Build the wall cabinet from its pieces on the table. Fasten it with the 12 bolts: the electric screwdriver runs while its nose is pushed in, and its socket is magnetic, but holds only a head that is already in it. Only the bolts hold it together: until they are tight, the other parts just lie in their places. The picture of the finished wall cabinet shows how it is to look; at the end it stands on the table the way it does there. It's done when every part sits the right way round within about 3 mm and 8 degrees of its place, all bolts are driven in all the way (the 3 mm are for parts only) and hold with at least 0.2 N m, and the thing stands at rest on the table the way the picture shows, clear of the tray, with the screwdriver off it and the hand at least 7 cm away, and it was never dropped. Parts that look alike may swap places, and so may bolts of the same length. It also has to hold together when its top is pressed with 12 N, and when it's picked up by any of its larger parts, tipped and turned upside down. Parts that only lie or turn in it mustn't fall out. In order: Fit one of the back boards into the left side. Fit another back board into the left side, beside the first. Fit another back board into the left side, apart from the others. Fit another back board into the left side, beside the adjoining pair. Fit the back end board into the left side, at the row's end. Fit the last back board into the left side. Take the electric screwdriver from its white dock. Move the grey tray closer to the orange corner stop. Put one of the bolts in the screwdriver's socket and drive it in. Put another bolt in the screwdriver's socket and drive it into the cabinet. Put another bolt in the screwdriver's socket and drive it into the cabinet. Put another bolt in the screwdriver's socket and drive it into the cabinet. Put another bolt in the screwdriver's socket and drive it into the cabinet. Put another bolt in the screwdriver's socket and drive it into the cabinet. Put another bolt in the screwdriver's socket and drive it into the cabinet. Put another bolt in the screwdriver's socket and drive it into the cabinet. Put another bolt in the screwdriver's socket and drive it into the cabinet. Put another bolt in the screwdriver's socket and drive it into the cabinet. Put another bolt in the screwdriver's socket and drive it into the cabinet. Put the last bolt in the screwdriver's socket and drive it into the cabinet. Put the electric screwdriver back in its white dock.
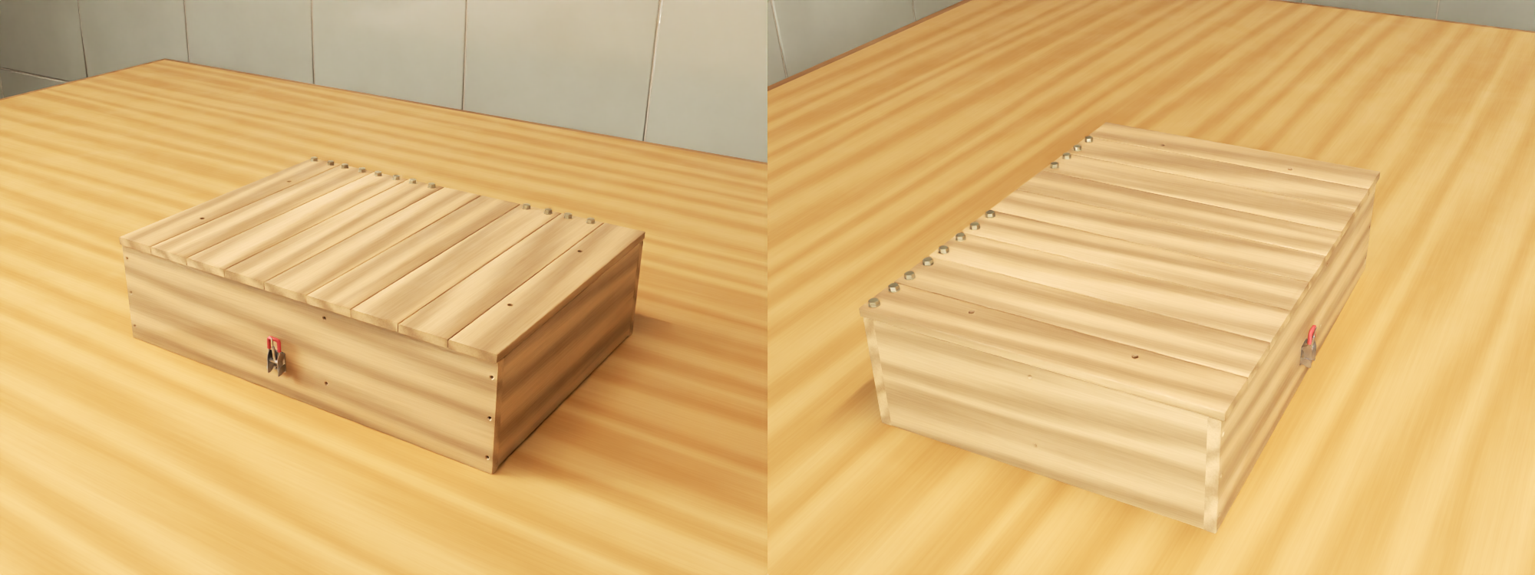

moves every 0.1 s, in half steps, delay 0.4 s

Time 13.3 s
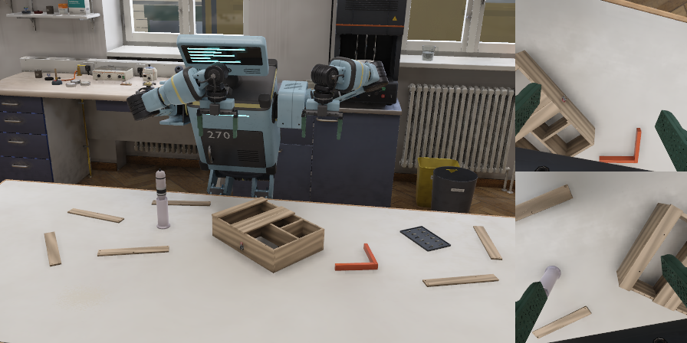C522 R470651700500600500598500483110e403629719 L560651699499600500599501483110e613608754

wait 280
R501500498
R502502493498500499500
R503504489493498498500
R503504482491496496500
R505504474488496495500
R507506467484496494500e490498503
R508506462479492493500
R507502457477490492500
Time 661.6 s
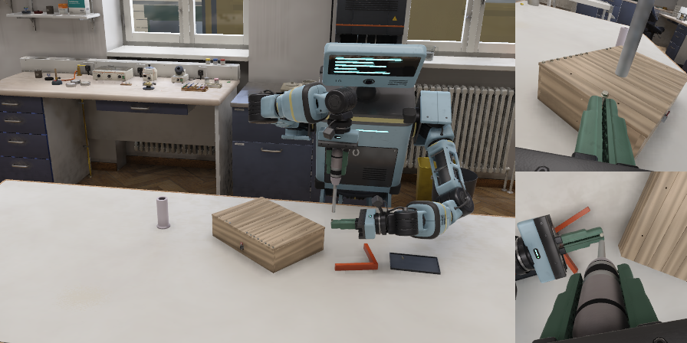C522 R561653620499600497404500527032e509619673 L560694618405515526526499597002e668696657

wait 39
R498502499
R497512497
R496520495
R496520493
R498518494
R499514498
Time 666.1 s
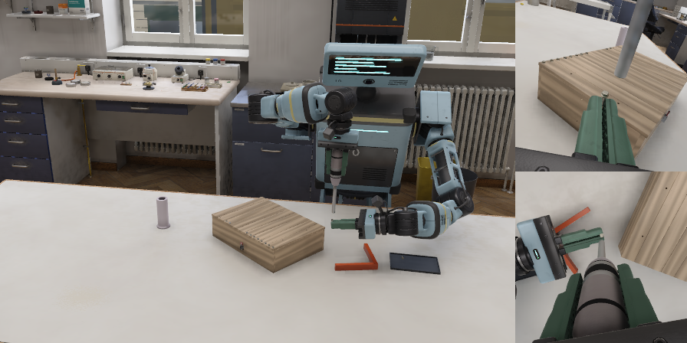C522 R561654620500600497404500527032e508619673 L560694618405515526526499597002e668696657

R500510500
R502512499
R502514499
R504514499
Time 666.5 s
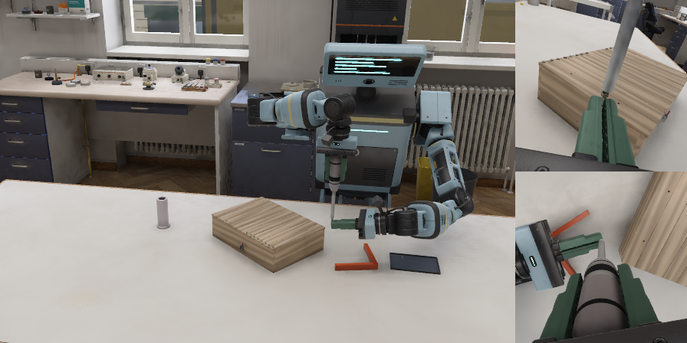C522 R561658618499600497404500527032e508621672 L560695618405515526526499597002e668696657

R504514501
hold
hold
R500508500
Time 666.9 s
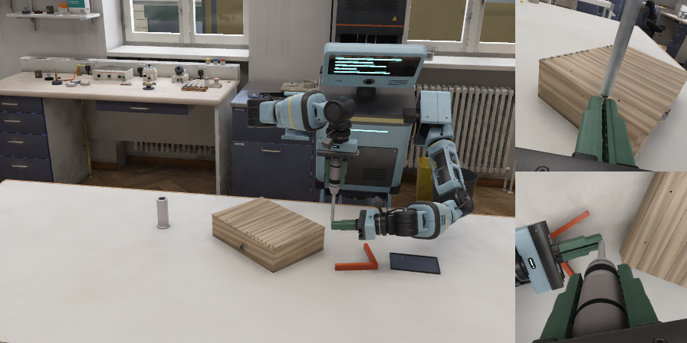C522 R561660618499600497404500527032e508622672 L561695618405516526526499597002e668696657

R500506500
R500502500
R500500500
hold
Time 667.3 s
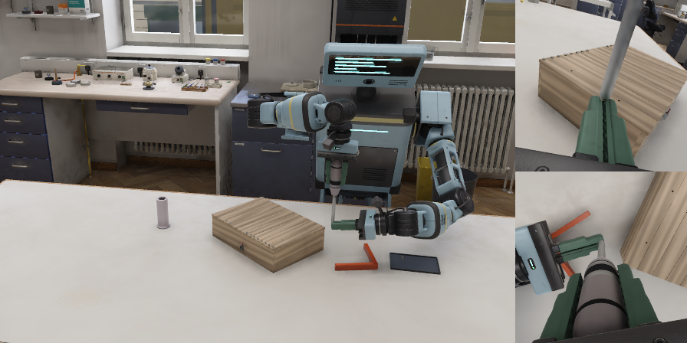C522 R561661618499600497404500527032e508622672 L561695618405516526526499596001e668696656

hold
hold
hold
hold
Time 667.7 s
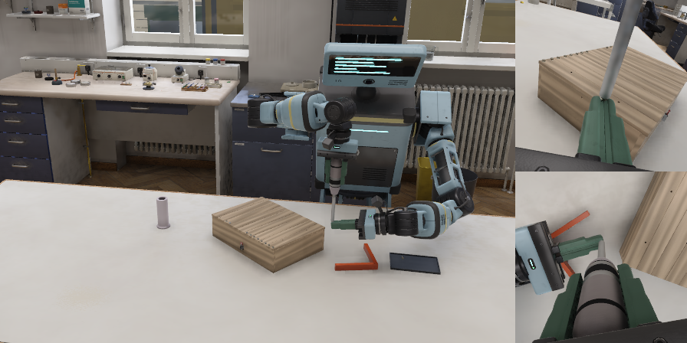C522 R561660618499600497404500527032e508622672 L560695618405516526526499597000e668696656

R500510500
R502514499
R502514499
hold
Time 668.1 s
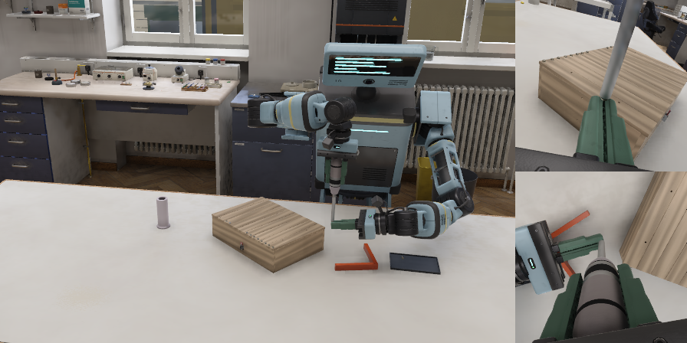C522 R561660618499600497404500527032e508622672 L560695618405516526526499597000e668696656

hold
hold
hold
R500506500
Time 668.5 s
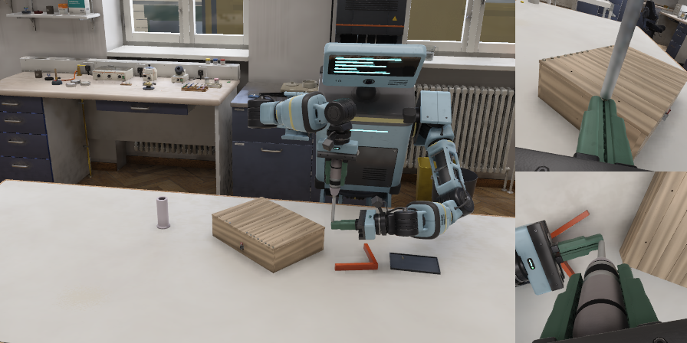C522 R561661618499600498404500527032e508622672 L560695618405516526526499597000e668696657

R500502500
R500498500
R500500500
hold
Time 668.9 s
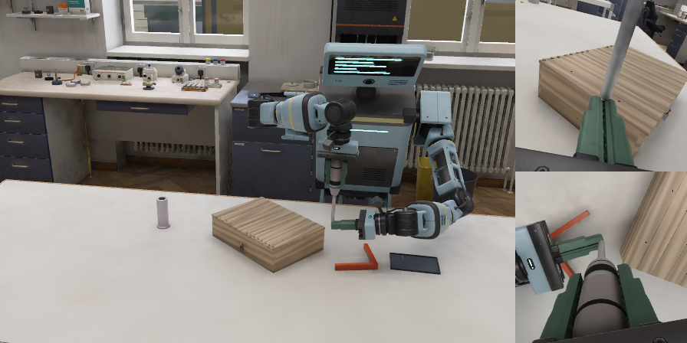C522 R561661618499600498404500527032e508622672 L561695618405516526526499597000e668696657

hold
hold
hold
R500494500
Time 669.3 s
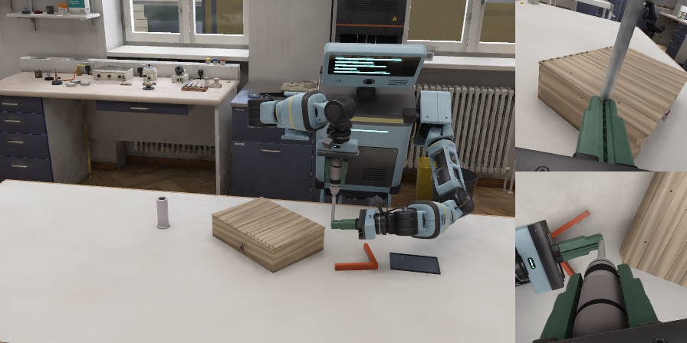C522 R561660618499600498404500527032e508622672 L560695618405516526526499596001e668696656

R502476501
R501464502 L500488500502500506500
R501456504 L501480502504500513500
R499456504e507464509 L501474502505500519500
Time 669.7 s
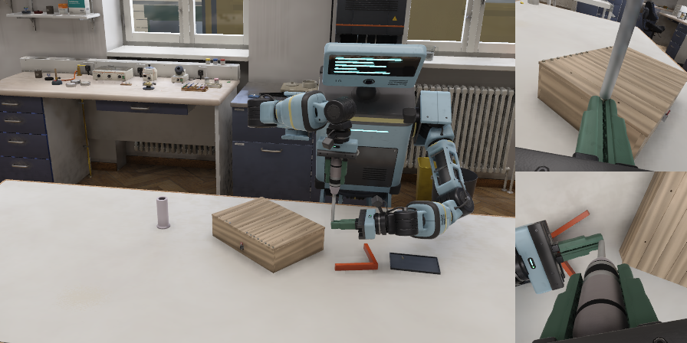C522 R561660618499600497404500527032e508622672 L560695618405516526526499597001e668696656

R502456506e508454512 L501472502506500521500
R501468504 L501480502504500515500
L501496502
R500496500
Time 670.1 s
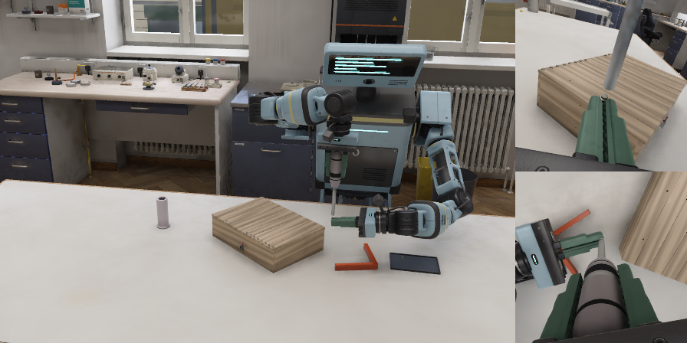C522 R561654619500600497404500527032e509619673 L560692618404510526526500596001e668696657

hold
hold
hold
hold
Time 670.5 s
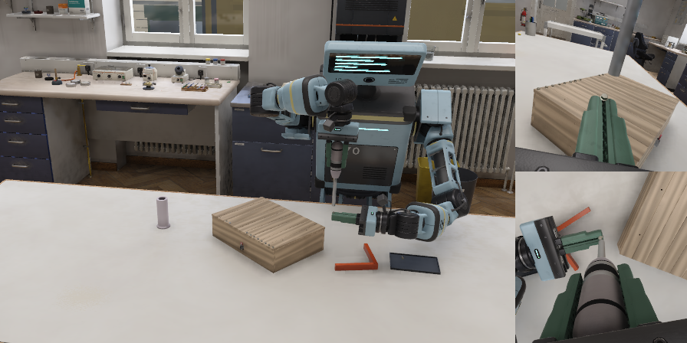C522 R561648619499600497404500527032e510613674 L560688619404499526526499596001e666698660

hold
hold
hold
hold
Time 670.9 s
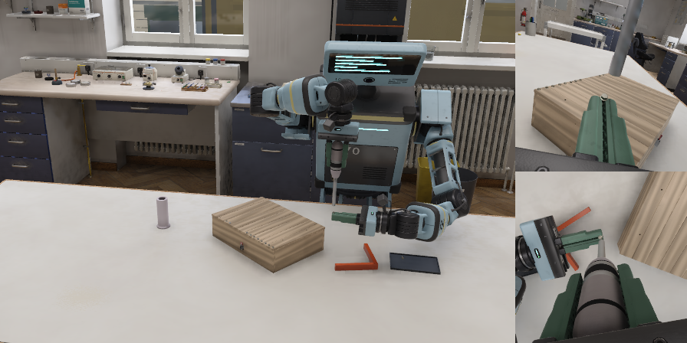C522 R561647619500600497404500527032e510613674 L560688618404499526526499596001e666698659

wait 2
R500500500
R500508500
R501516498
R501518496
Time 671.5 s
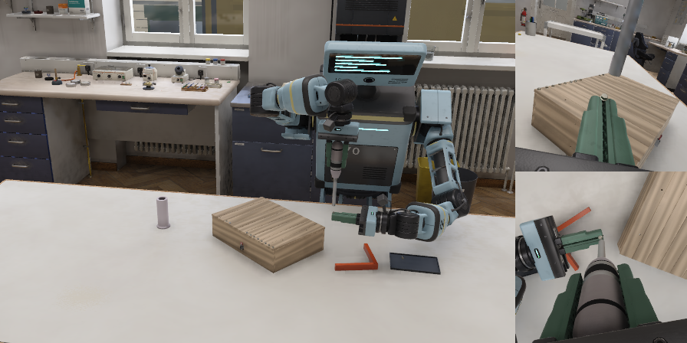C522 R561647619500600497404500527032e510613674 L560688618404499526526499596001e666698659

R501516498
R502514499
R502510499
R500508500
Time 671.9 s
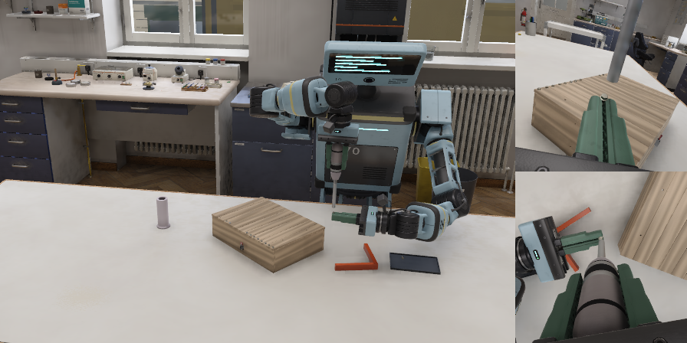C522 R561649619500600497404500527032e510614674 L560688618404499526526499596001e666698659

R500510500
R501510502 L500496500
R501510502
hold
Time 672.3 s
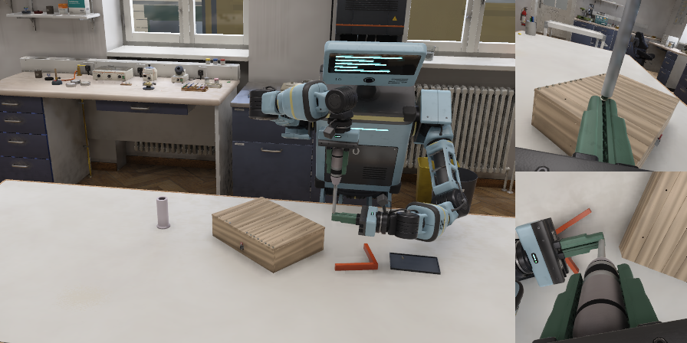C522 R561653618500600497404500527032e509616673 L560688618404500526526499596001e666698659

R500506500
hold
hold
R501504502
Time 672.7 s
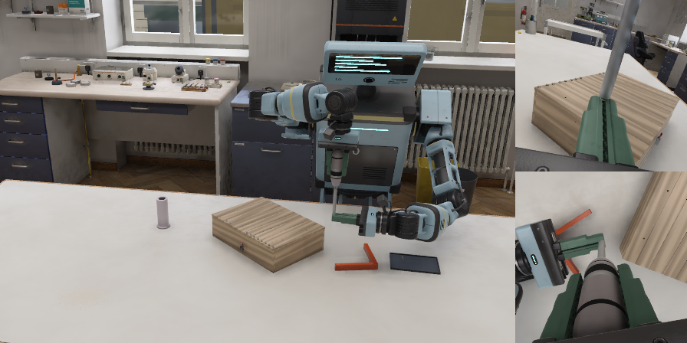C522 R562654619499600497404500527032e509616673 L561688618404500526526499596001e666698659

R501502502
R501502502
hold
hold
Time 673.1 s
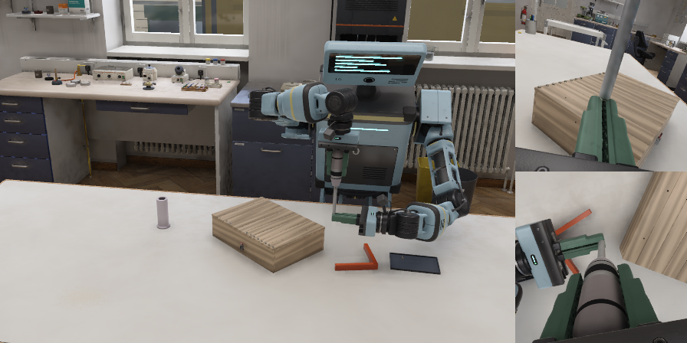C522 R561654618499600497404500527032e509616673 L561688618404500526526499596002e666698659

hold
hold
R500508500
R500512500
R500512500
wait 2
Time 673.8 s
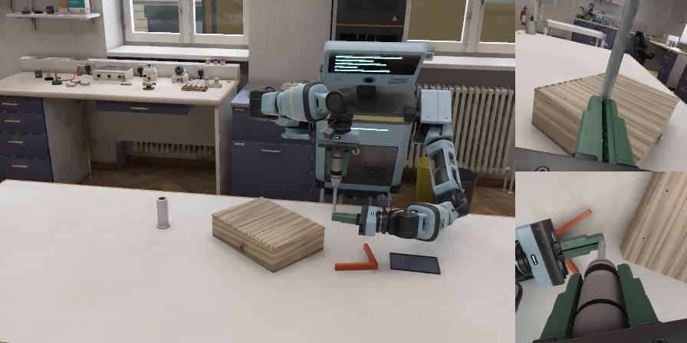C522 R562653619499600497404500527032e509616673 L561688618404500526526499596002e666698659

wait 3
R501506502
R500502500
R500500500
hold
hold
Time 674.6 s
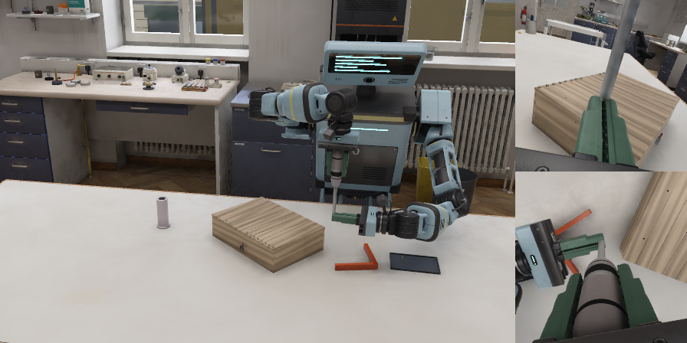C522 R561654618499600497404500527032e509616673 L561688618404500526526499596002e666698659

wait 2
R501500502
R499488504
R500478506
R500470506
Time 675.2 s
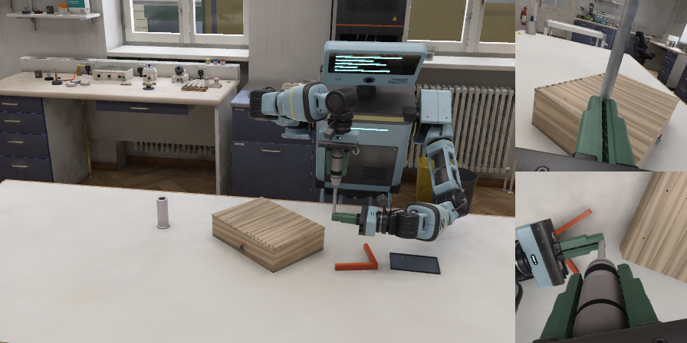C522 R561653618499600497404500527032e509616673 L561688618404500526526499596002e666698659

R501470504 L500504500
R502482501
hold
hold
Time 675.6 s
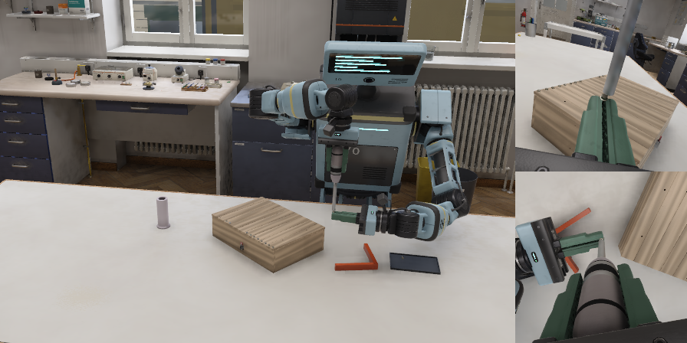C522 R561650619500600497404500527032e509615674 L560687618404499526526500596002e666698659

hold
hold
hold
hold
hold
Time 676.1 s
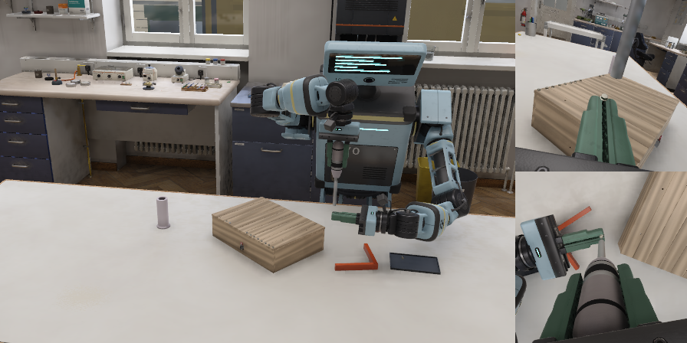C522 R562647619500600497404500527032e510613674 L560687618404499526526499596002e666698659

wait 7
R498506499
R497516497
R495520495
R497518497
R498514499
R500510500
R501508502
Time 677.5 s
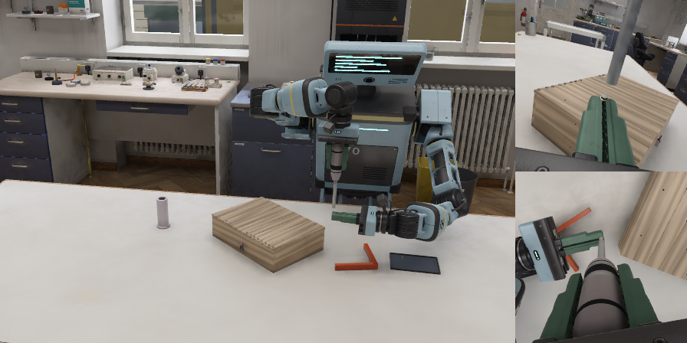C522 R561650619500600497404500527032e510614674 L560687618404499526526499596002e666698659

R501512502 L500498500498500501500
R498512501
Re501498502
R498508501
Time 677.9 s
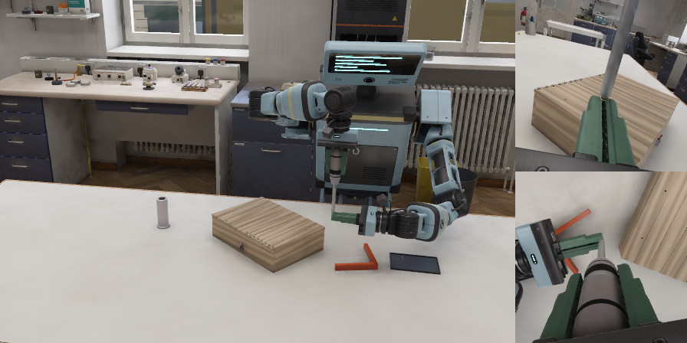C522 R561653618500600497404501527032e509616674 L560688619404500526526499596002e666698659

hold
hold
R498506501
R498504501
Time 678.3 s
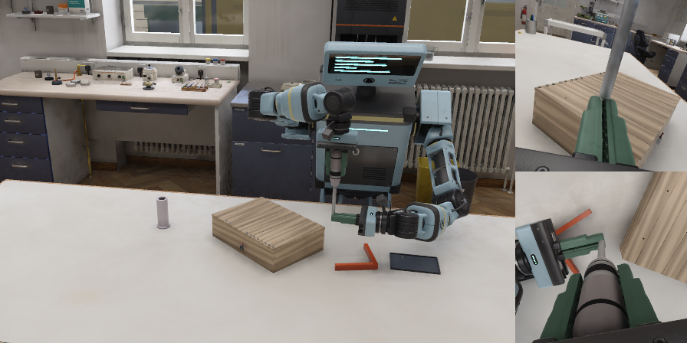C522 R561654618500600497404501527032e508616674 L560688618404501526526500596002e666698659

R498500501
hold
hold
hold
hold
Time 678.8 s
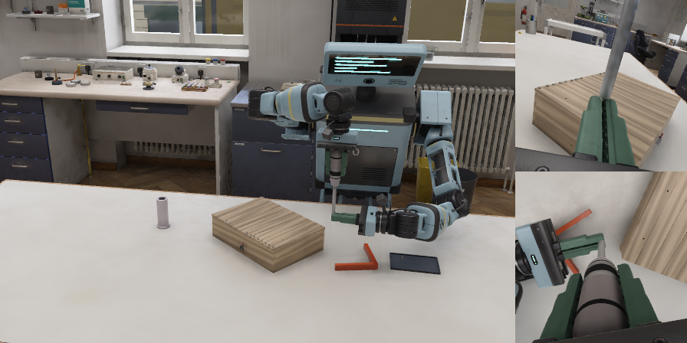C522 R561654618500600497404501527032e508616674 L560688618404501526526500596002e666698659

hold
R499508502
R498512501
hold
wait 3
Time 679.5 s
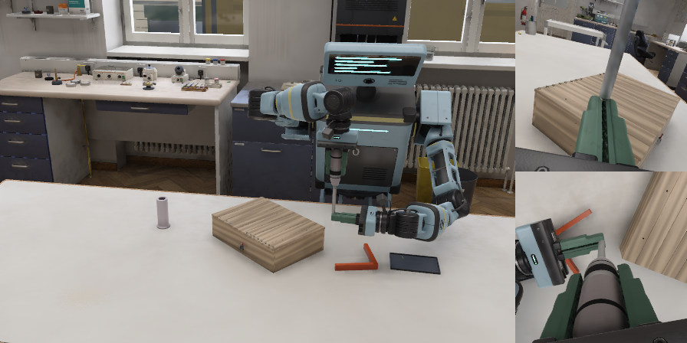C522 R561653619500600497404501527032e508616674 L560688619404500526526500596002e666698659

hold
hold
R498506501
R499502502
R499500502
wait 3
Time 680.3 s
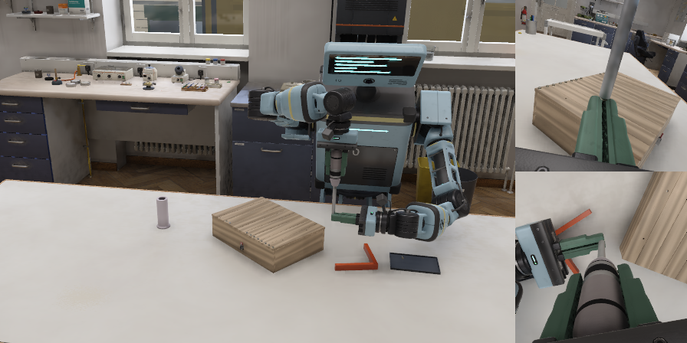C522 R561654618500600497404501527032e508616674 L560688618404501526526500596002e666698659

hold
R499500502
R499488504
R502478506
R504470507
R505472505
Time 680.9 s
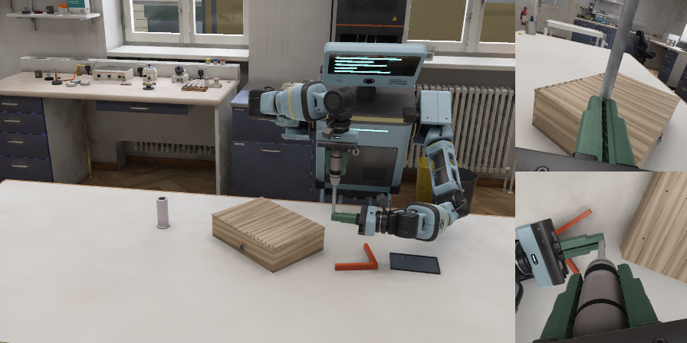C522 R561653619500600497404501527032e508616674 L560688618404500526526500596002e666698659

R502484501
hold
hold
hold
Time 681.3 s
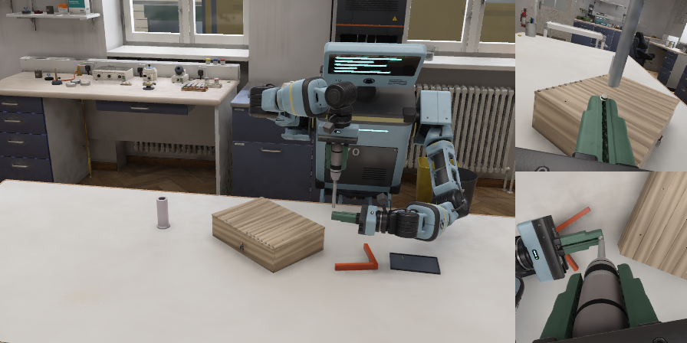C522 R561648620500600497404500527032e510614674 L560687618404499526526500596002e666698659

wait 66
L502500499
L506500498
L513502496499500496500
L528508494495500483500
L540516493490500463500
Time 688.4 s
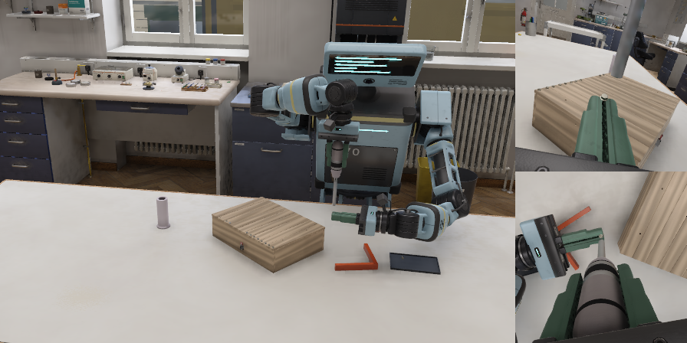C522 R561647620500600497404500527032e510613674 L560687618404500526526500596002e666698659

L556532493484500434500
L573548492478502413500
L590560489476500405500
L603564488476500407500
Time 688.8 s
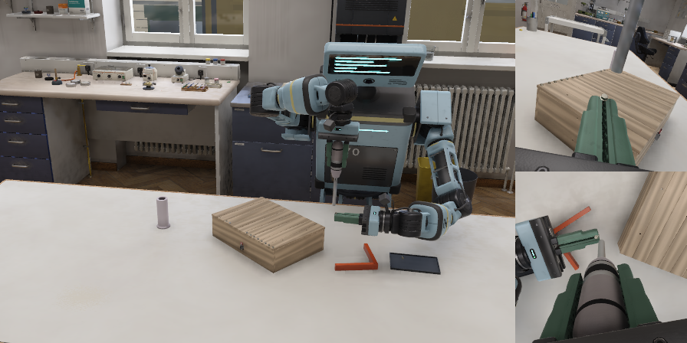C522 R561647620500600497404500527032e510613674 L563688618404505526526500596002e669697658

L608562486476500415500
R500500500 L611558488478500421500
R500510500 L607556491482500428500
R498520501 L602552492485500438500
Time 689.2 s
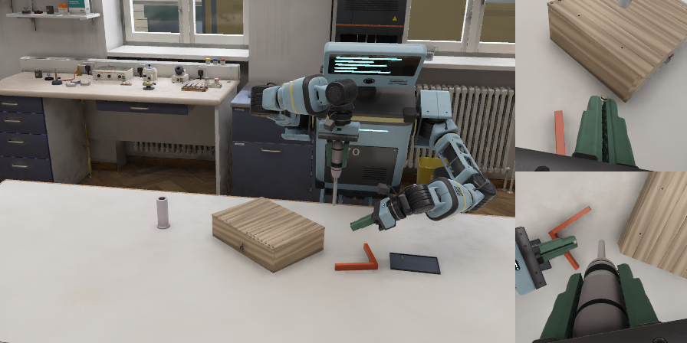C522 R561647620500600497404500527032e510613674 L578698616424561521527500596002e682678648

R498526501 L588548494487500447500
R501526502 L569546495490502457500
R501516502 L543542496493502469500
L518536499497500480500
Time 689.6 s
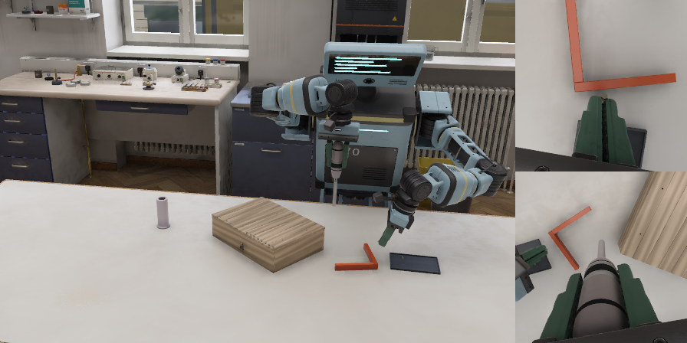C522 R561648620500600497404500527032e510613674 L602711613471595508526500597002e686665644

L504526501
L500516500
L500514500
L498512501
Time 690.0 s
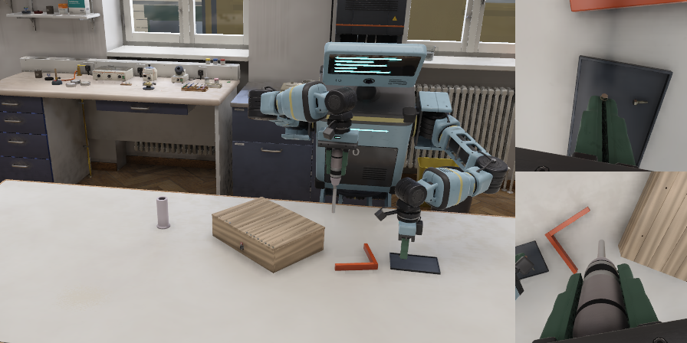C522 R561653620499600497404500527032e508616674 L617719612501600500526500597002e686664644

L498508501
L500502500500500500515
L500500500500500500507
hold
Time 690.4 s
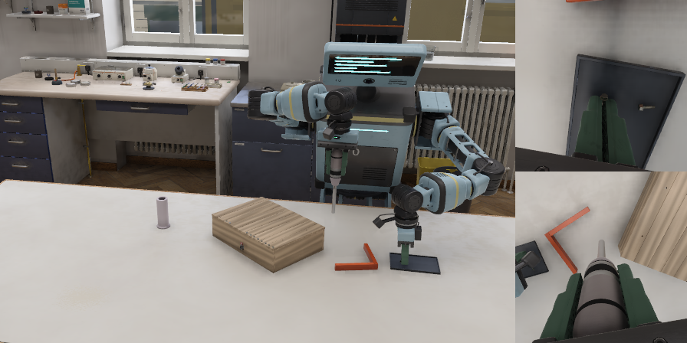C522 R561654620500600497404500527032e508616674 L618725612507600499526499597002e684665644

hold
hold
hold
hold
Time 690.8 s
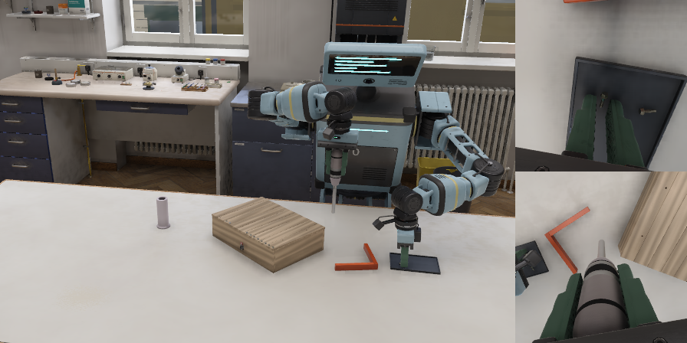C522 R561654620500600497404500527032e508616674 L618726612507600499526499597010e684666644

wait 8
L500496500
L500494500
L500490500
L500486500
L501482498
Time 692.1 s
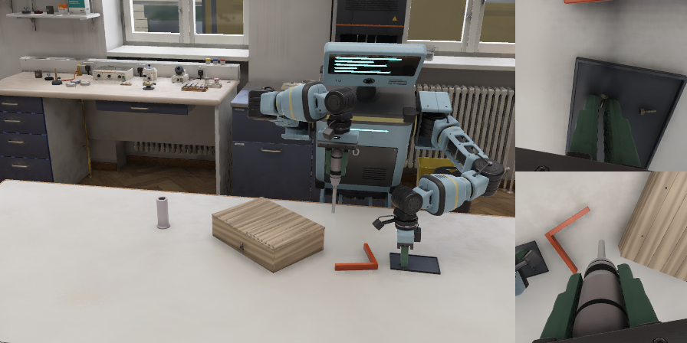C522 R561654620500600497404500527032e508616674 L618726612507600499526499597007e684666644

L504482499
L504484499
hold
hold
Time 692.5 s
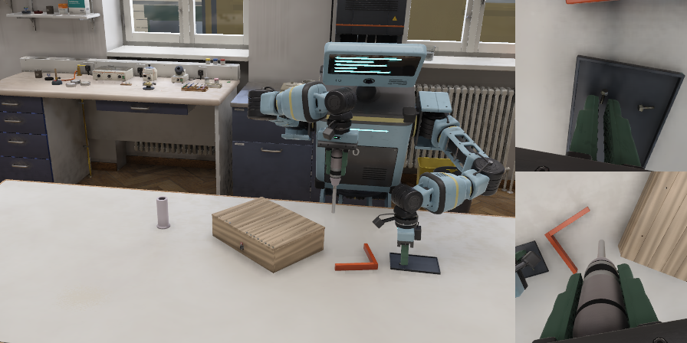C522 R561654620500600497404500527032e508616674 L618724612507600499526499597007e684665644

hold
hold
hold
hold
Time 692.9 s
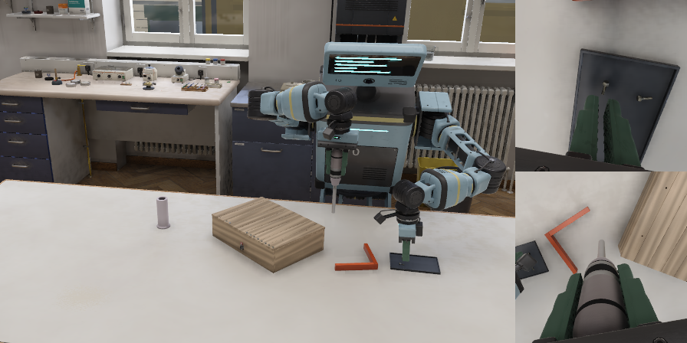C522 R561654620500600497404500527032e508616674 L618721611507600499526499597007e685663644

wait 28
L500502500
L499516502498494501500
L497530503498490501500
L497528503500492500500
L498514501
L500508500
hold
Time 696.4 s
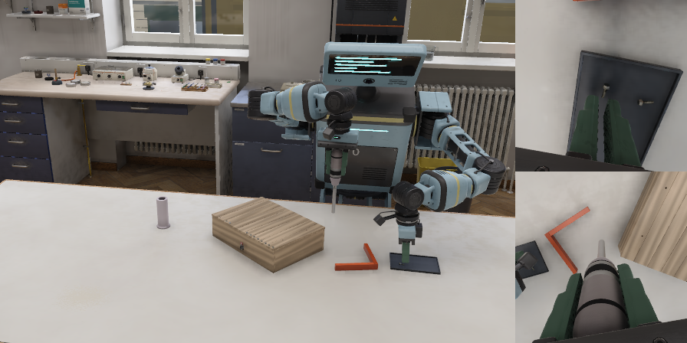C522 R561654620500600497404500527032e508616674 L618723611507600499523500597007e684664644

hold
L500502500500500500497
hold
L501502502
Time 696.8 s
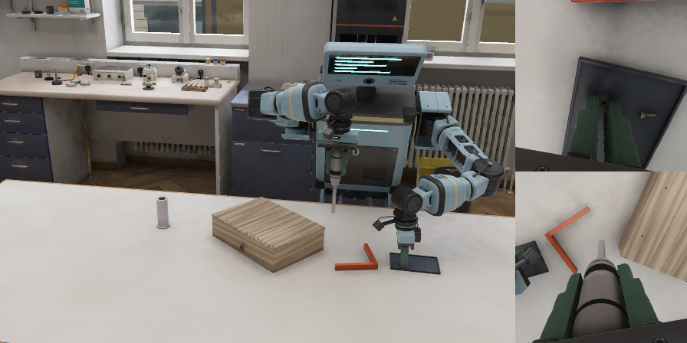C522 R561654620500600497404500527032e508616674 L618726612507600499521500598007e684666644

L501502502500500500497
hold
hold
hold
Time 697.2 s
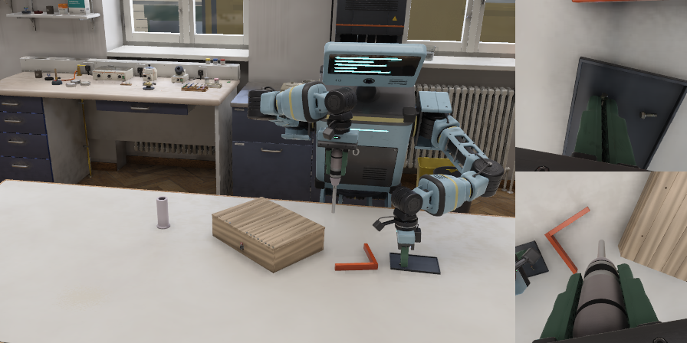C522 R561654620500600497404500527032e508616674 L618726611507600499521500598002e684666644

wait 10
L500500500
L501494502
L499484502502500506500
L492472502505500519500
L476464504511502540500
L450458508518504566500
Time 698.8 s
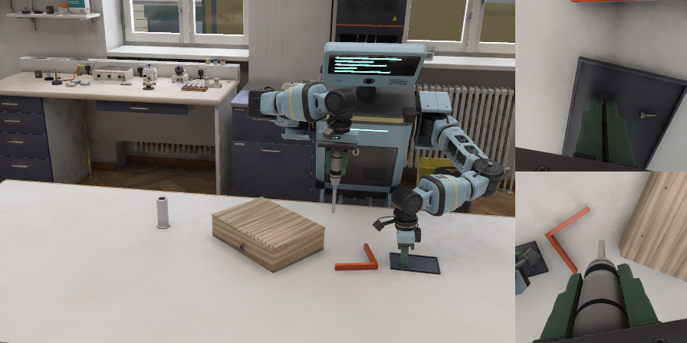C522 R561654620500600497404500527032e508616674 L618726612507600499521500598002e684666644

L425452508521502583500
L407448509522500587500
R500498500 L395446511521502583500
L391446510518502578500
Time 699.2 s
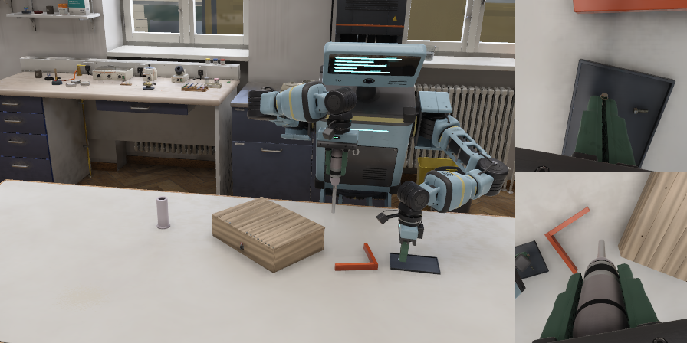C522 R561654620500600497404500527032e508616674 L615721612491600503521499598002e689666645

L393446509515500570500
L396442508513500563500
L405444508511500555500
L415456507509500547500
